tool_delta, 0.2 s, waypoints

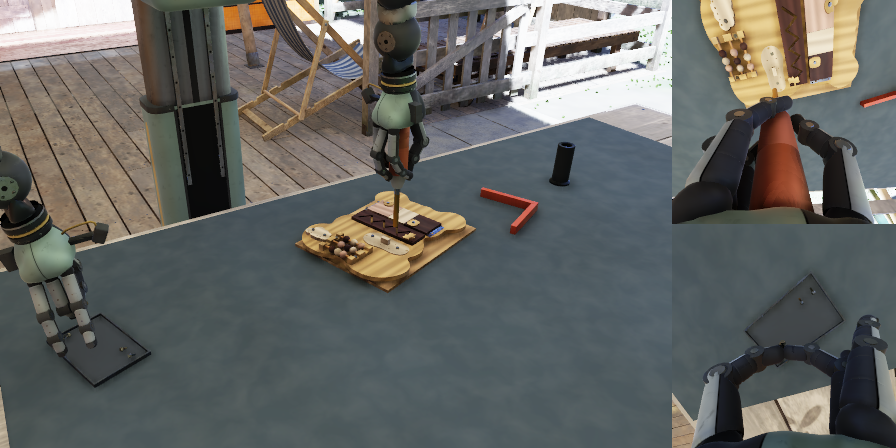R -390 565 735, 21 97 11, 23 6 -97, 0, tips 0 -8 128, 23 87 141, 0 6 130, -23 77 145. L 117 452 994, 8 100 2, 85 -8 52, 27, tips 0 15 144, 23 0 146, 0 -30 147, -23 -1 146. Base. Camera 644, 0 50 87, 100 0 0

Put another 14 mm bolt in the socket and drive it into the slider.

R527501496507525485501t500503498i500503498m500496497r500500500 L503469481508501500485t500483492i500500500m500528491 B500500500
